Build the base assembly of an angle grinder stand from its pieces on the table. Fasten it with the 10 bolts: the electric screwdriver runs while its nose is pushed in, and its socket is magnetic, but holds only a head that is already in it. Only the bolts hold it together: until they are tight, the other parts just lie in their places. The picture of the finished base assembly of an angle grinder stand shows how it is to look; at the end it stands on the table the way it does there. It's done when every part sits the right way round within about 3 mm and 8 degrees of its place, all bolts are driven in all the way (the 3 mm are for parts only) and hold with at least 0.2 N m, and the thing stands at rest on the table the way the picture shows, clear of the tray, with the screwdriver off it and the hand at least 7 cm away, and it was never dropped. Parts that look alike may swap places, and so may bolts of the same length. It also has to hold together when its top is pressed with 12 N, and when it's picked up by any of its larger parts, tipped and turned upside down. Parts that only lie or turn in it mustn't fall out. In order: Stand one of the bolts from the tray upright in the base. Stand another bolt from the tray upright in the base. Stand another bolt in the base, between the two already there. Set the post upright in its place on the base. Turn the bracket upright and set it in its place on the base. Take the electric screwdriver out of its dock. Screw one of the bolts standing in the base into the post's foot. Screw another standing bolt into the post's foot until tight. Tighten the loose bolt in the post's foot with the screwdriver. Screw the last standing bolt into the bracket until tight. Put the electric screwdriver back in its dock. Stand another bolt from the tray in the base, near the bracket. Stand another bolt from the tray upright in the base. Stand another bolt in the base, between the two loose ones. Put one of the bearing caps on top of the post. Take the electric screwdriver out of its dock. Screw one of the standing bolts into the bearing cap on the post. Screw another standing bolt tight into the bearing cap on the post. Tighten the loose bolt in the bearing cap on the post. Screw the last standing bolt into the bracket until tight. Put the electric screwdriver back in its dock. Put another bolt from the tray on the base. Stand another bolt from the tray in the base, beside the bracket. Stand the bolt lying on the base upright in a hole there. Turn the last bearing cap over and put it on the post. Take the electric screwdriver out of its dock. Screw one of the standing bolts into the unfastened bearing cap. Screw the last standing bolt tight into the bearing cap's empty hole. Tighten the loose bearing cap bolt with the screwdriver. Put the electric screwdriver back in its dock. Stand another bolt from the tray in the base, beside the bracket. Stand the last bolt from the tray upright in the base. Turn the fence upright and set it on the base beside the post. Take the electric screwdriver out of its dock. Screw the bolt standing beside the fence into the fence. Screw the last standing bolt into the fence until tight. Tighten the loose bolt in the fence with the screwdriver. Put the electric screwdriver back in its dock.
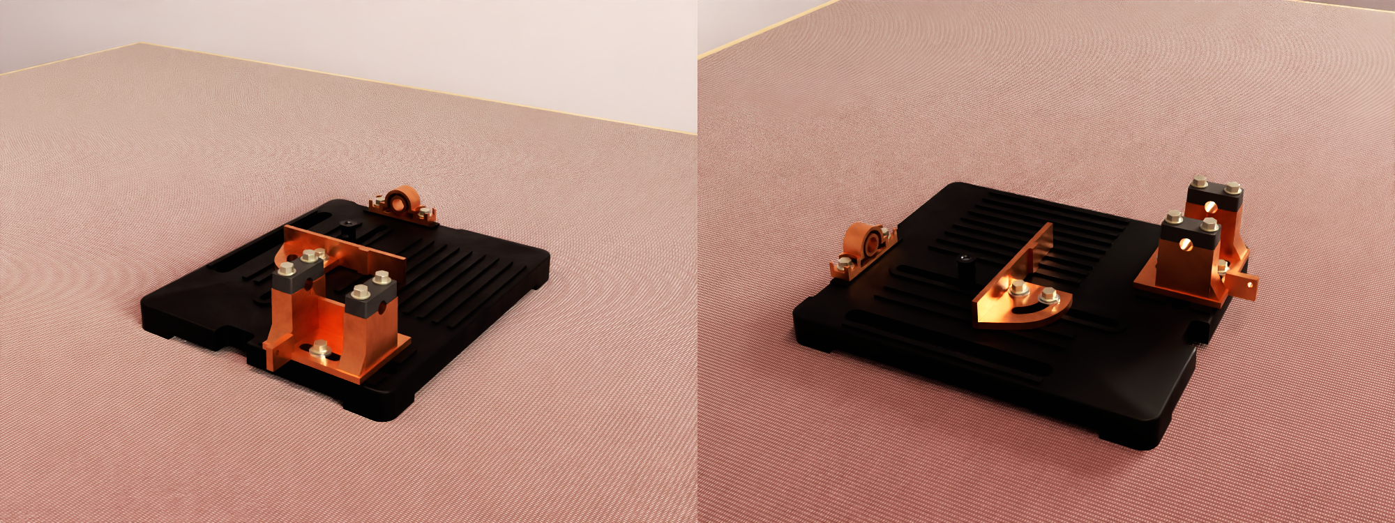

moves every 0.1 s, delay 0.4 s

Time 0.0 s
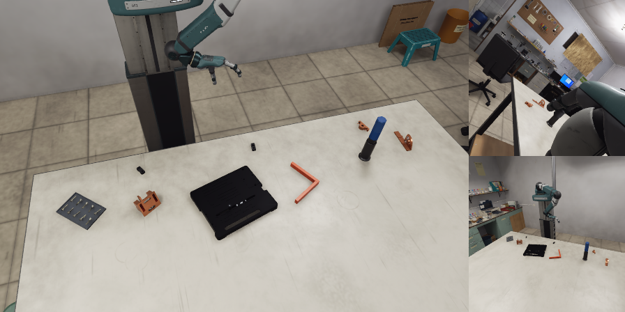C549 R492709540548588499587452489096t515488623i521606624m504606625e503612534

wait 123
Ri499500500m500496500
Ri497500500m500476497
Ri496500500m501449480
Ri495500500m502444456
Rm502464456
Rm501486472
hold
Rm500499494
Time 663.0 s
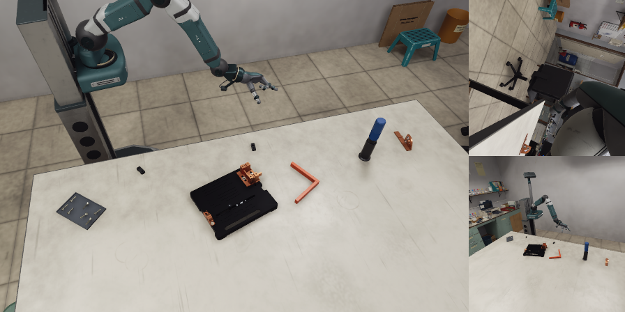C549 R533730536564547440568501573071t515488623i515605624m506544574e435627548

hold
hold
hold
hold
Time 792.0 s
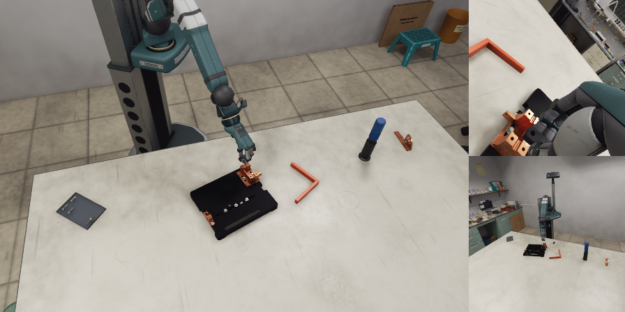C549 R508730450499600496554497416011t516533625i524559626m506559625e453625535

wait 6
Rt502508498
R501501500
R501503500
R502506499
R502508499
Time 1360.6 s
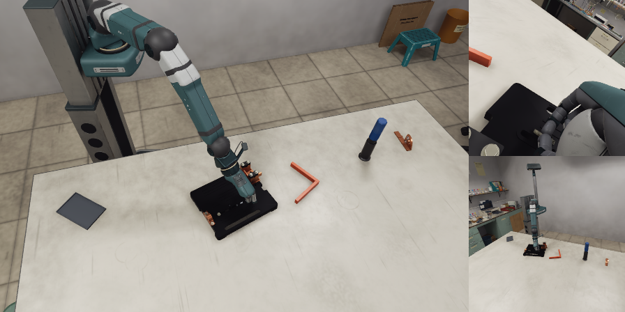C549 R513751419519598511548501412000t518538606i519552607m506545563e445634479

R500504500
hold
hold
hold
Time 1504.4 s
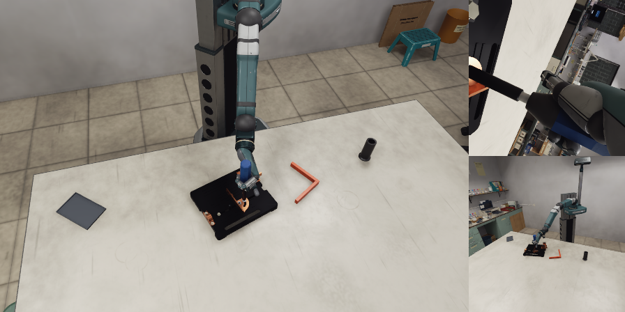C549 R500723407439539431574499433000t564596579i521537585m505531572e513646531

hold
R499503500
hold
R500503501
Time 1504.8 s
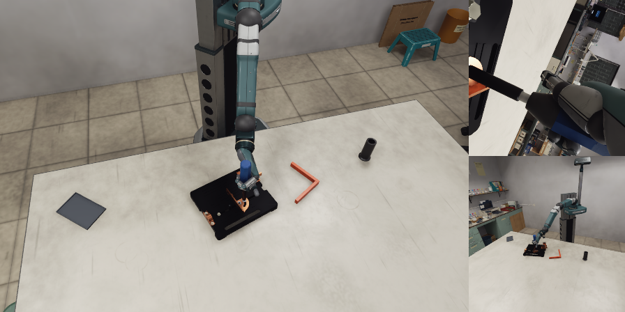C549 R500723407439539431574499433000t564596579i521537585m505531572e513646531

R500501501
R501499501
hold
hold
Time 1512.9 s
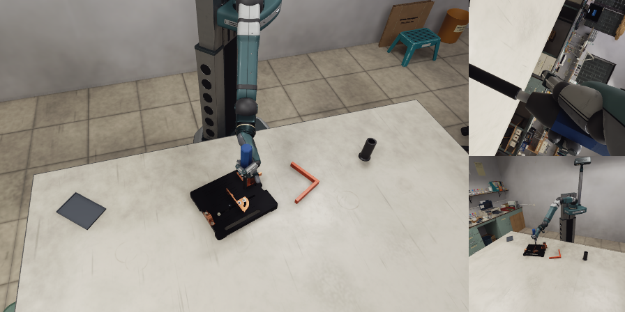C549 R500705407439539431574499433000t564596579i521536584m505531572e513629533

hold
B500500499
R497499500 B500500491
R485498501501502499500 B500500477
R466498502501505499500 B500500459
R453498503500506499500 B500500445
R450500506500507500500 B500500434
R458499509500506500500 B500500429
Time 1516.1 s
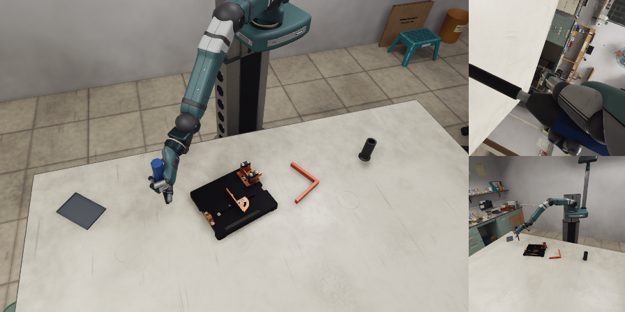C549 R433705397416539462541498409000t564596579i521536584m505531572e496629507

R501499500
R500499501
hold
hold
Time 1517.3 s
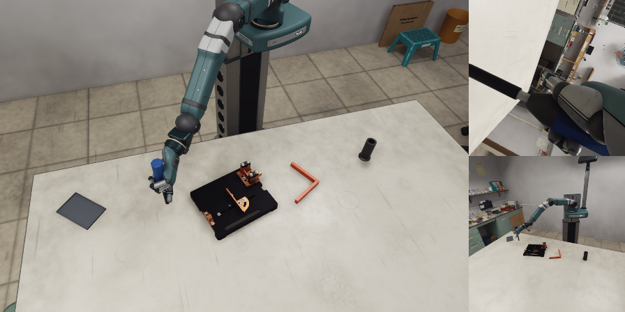C549 R433705397416539462541498409000t564596579i521536584m505531572e496628507

R548511495500494499500
R549512496500493499500
R546511497501494500500
R539512500501494500500
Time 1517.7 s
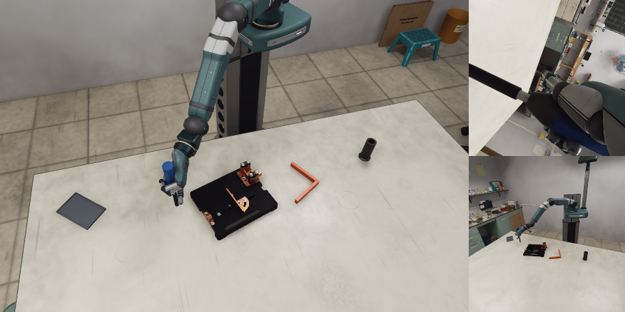C549 R445708396418539457546499411000t564596579i521536584m505531571e501627505

R532513501500496499500
R521512501500497499500
R511509500
hold
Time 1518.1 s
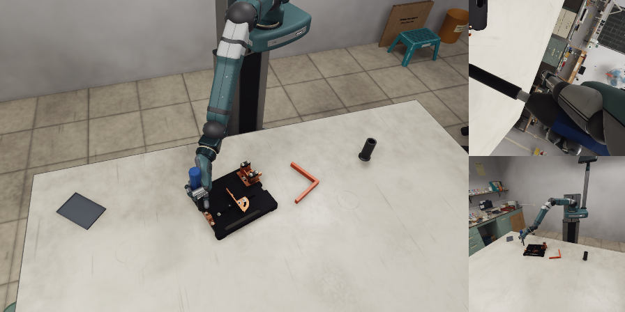C549 R464713394422539450554499416000t564596579i521536584m505531571e508626502

R502501500
hold
hold
hold
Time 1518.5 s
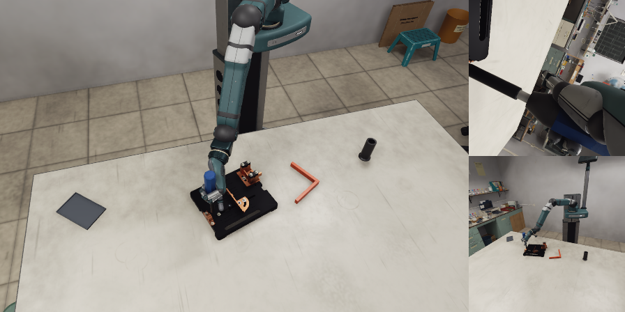C549 R471718394424539447557499418000t564596579i521536584m505531571e510628501

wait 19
R501501500
R502504500
R502508500
R502511500
R502512501
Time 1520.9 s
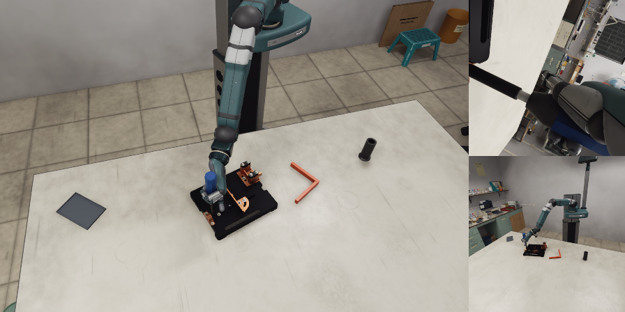C549 R471718394424539447557499418000t564596579i521536584m505531571e510629501

R503511501
R504507501
R506504503501499500500
R507501504
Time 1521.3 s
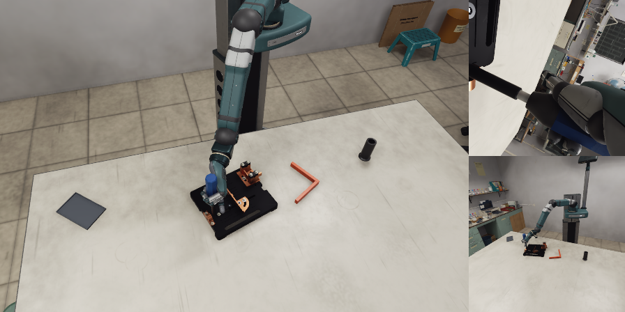C549 R472722394424539447557499418000t564596579i521536584m505531571e510633500

R508498505
R508498505500499499500
R508498505
R508498504
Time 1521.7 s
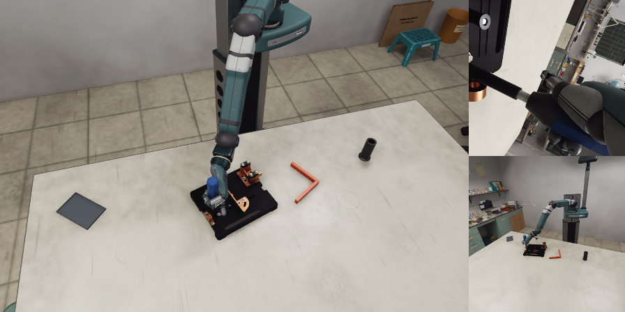C549 R473725395425539447557499418000t564596579i521536584m505531571e510634500

R507498504500499500500
R506497503
R505494502
R505492502501499499500
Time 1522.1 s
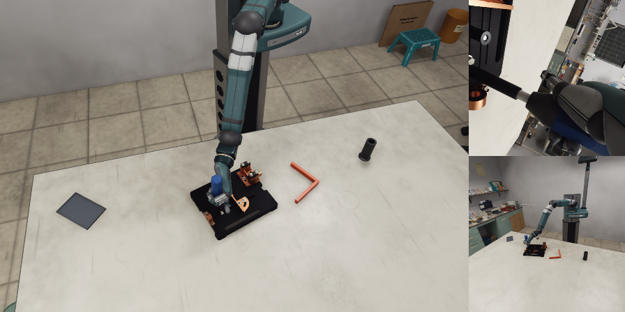C549 R476725396425539446558499419000t564596579i521536584m505531571e511631500

R506493503
R506495504
hold
hold
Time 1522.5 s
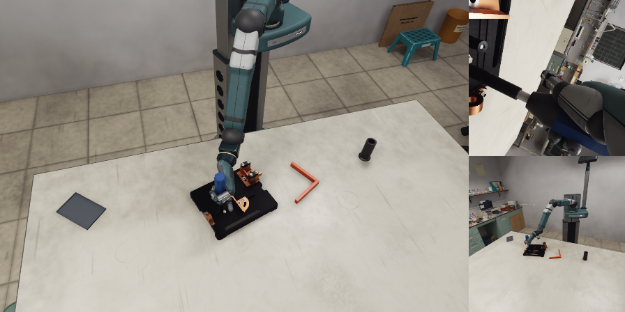C549 R479724397426538445559499419000t564596579i521536584m505531571e512629500

hold
hold
hold
hold
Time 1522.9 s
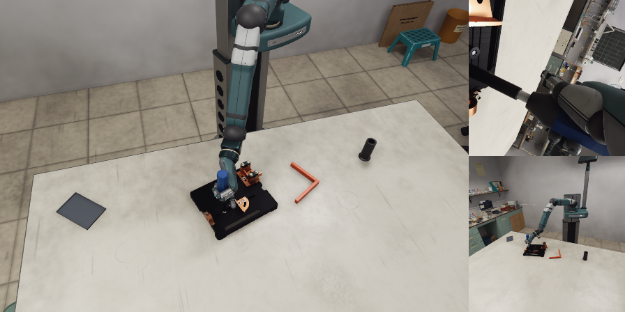C549 R480722398426539445560499420000t564596579i521536584m505531571e513627501

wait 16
R501500500
R502502499
R502503499
R502504500
R501504500
R501503501
R501502500
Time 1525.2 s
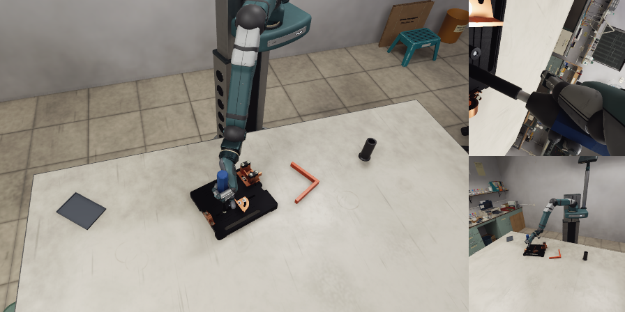C549 R480723398426539445560499420000t564596579i521536584m505531571e513628500

R500503500
R499505500i501499489
R499505500
R499504500
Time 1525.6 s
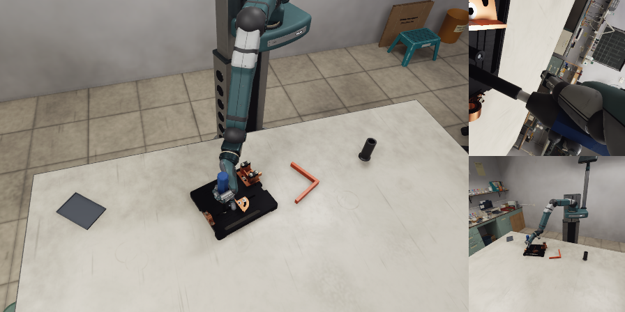C549 R481724398426539445560499420000t564596579i521536584m505531571e513629500

hold
Rm500503489
R499502501
R499499500
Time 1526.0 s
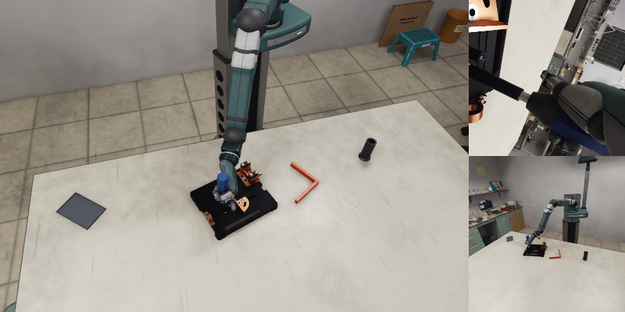C549 R480725398427540445560499420000t564596579i521535584m505531571e513630500

hold
Ri500499489
hold
hold
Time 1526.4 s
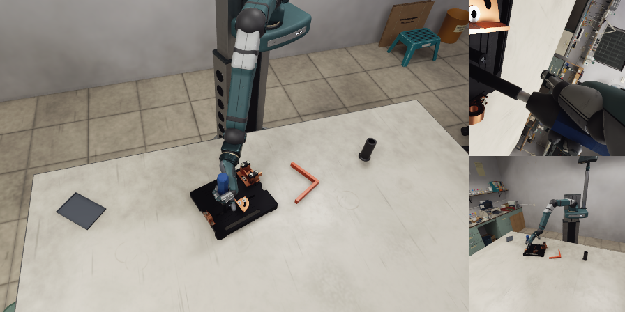C549 R481725398427540445560499420000t564596579i521535584m505530571e513630500

hold
Ri501499489m500504489
hold
hold
hold
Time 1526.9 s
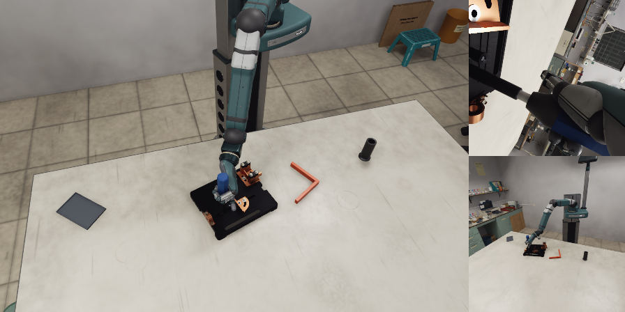C549 R480725398427539445560499420000t564596579i521535583m505530570e513630500

Ri500500489
hold
hold
R500496501
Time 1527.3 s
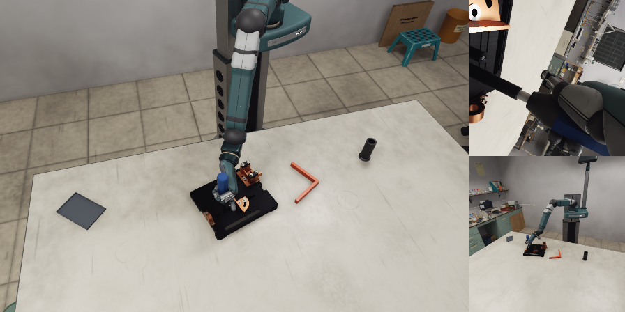C549 R480725398426539445560499420000t564596579i521534583m505530570e513630500

R500492501
R500485500
R501482500
R501480500
R501481500
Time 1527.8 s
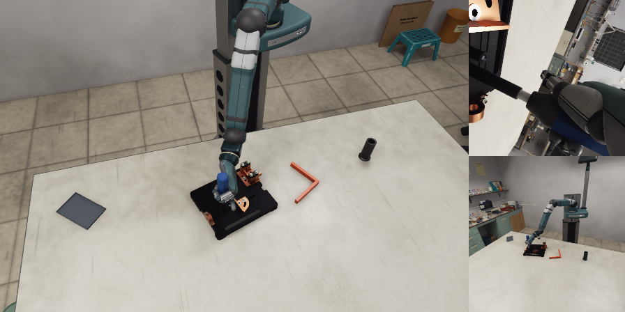C549 R480724398426539445560499420000t564596579i521534583m505530570e513629500

R500487500
hold
hold
hold
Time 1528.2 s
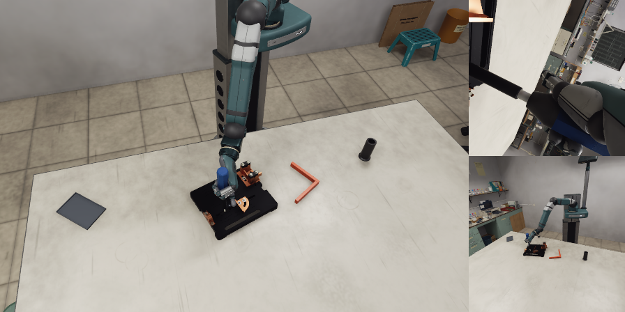C549 R480717398426539445560499420000t564596579i521534583m506530570e513623502

hold
hold
hold
hold
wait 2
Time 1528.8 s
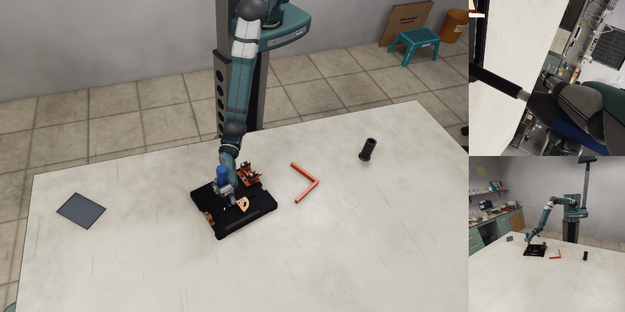C549 R480716398426539445560499420000t565596579i521534583m506530570e513622502

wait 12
R501498501
R501495501
R501490500
R503482501
R506475503500499500500
R513475507500498500500
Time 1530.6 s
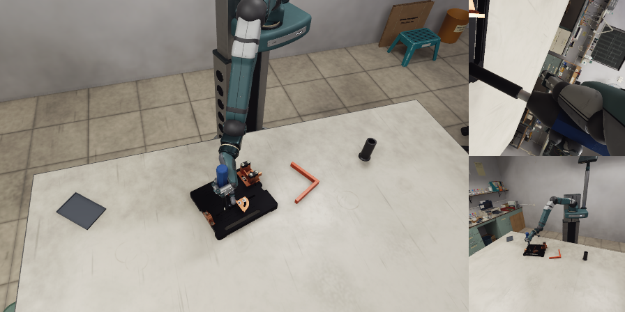C549 R480715398426539445560499420000t565596579i521534583m506529570e513621502

R521481511501497500500
R527493515501496500500
R528504516501496500500
R520515512
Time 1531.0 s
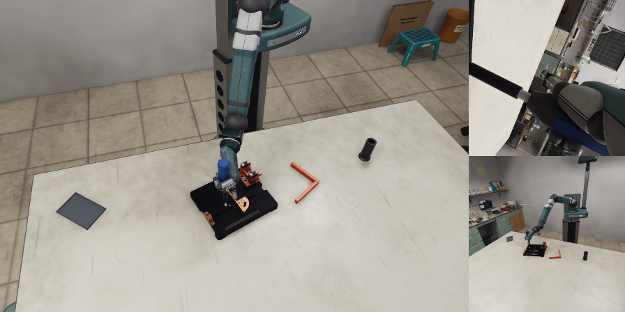C549 R483707399427538443561499421000t565596579i521534582m506529570e515614504

R511519507500498500500
R505518503
R503513501
R501506500
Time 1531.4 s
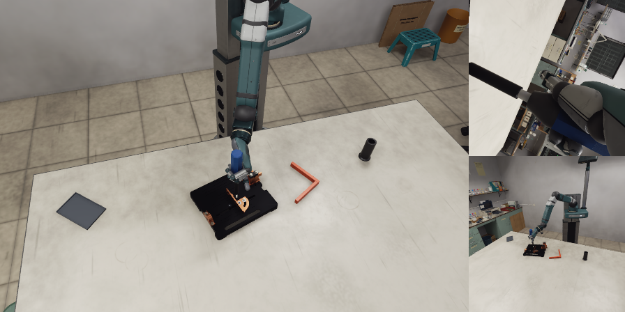C549 R493708405430538440565500424000t565596579i521534582m506529569e519610505

hold
hold
hold
hold
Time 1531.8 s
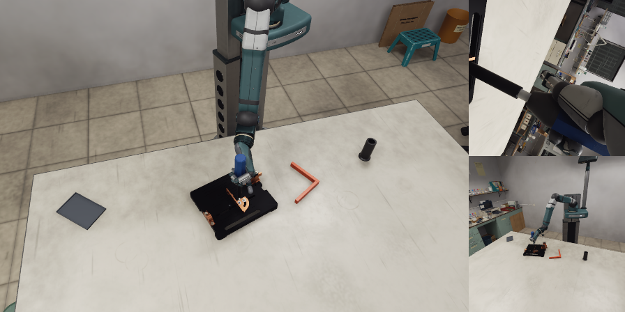C549 R494714406430538440565500424000t565596579i521534582m506529569e519614503

hold
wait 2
R501499501
hold
hold
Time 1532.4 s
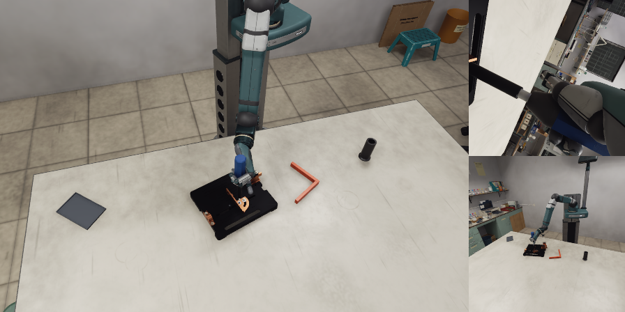C549 R494714406430538440565500424000t565596579i521534582m506529569e519614503

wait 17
R500502500
R500506500
R500508500501500499500
R501507501
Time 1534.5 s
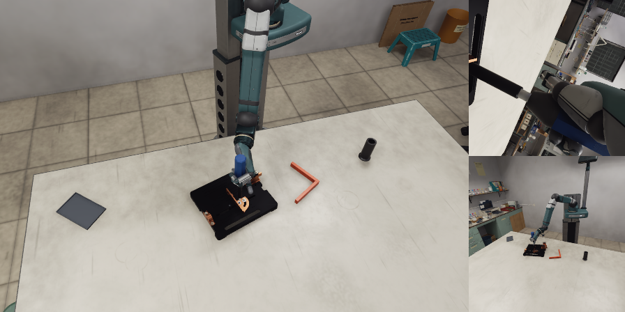C549 R494714406430538440565500424000t565596579i521534582m506529569e519614503

R501503501
hold
R501499500
hold
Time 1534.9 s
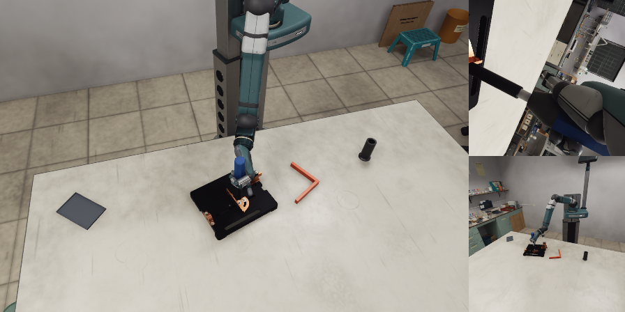C549 R494717406430538440565500424000t565596579i521534582m506529569e519617502

hold
hold
hold
hold
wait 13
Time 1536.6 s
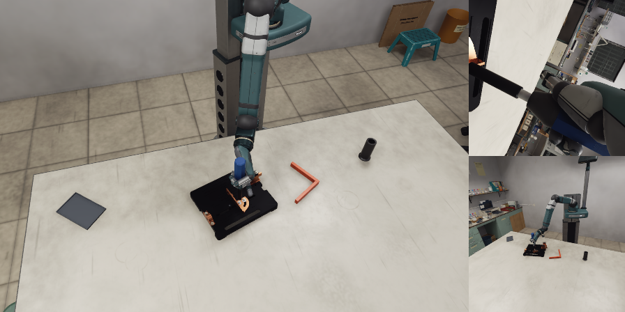C549 R494717406430538440565500424000t565596579i521534582m506529569e519617502

hold
R500500500
R500501500
R500502500
R501502501
R501502501
R501502501
hold
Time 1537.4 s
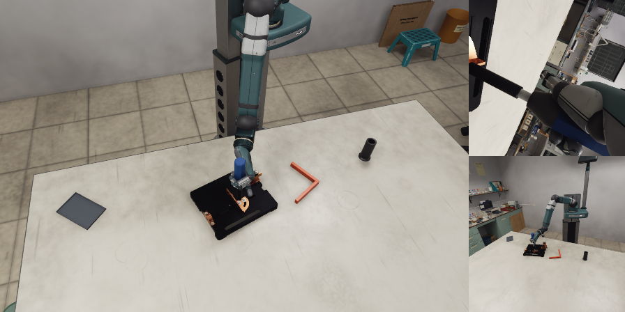C549 R494718406430538440565500424000t565596579i521534582m506529569e519618502

hold
hold
hold
hold
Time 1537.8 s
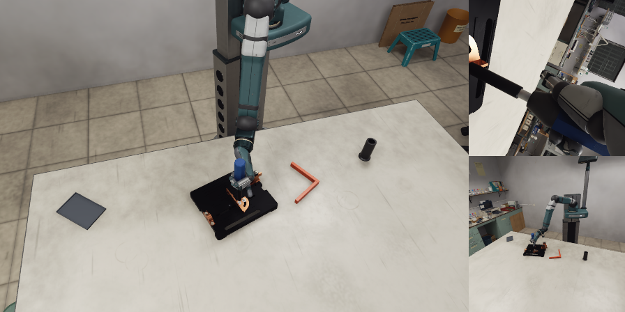C549 R494719406430538440565500424000t565596579i521534582m506529569e519618502

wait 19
R500499501
R500501501
R500503501
R500505500
R501505500
R501504500
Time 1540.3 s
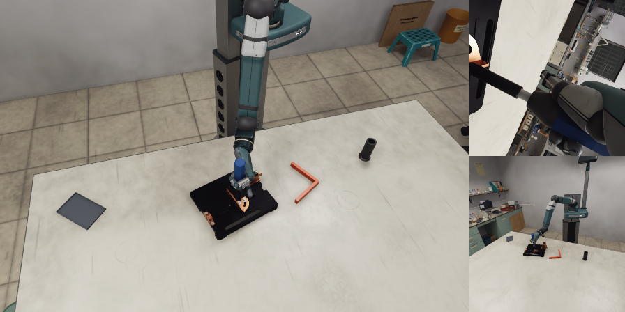C549 R494719406430538440565500424000t565596579i521534582m506529569e519619502

hold
R500501500
hold
hold
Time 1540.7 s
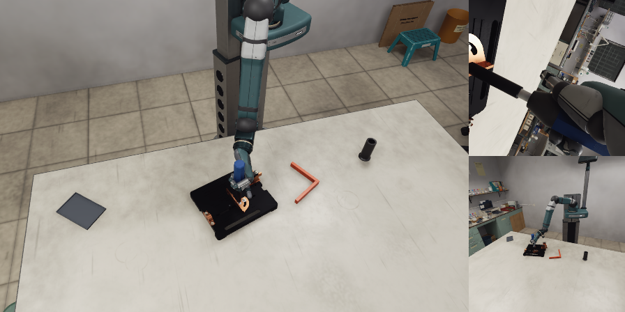C549 R494721406430538440565500424000t565596579i521534582m506529569e518621501

R501501502
hold
R501501501
Rm500504489
